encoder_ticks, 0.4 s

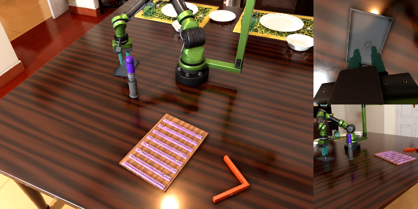R joints -42 -59 -98 121 -94 84 101, 67 -348 52, -6 -3 -100, -53 85 0, 26. Camera 1064 321 819, -66 -33 -68, -41 91 -4
1565,1372,936,3422,983,3009,3199,26

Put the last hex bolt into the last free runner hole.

1540,1351,913,3399,977,3023,3599,26
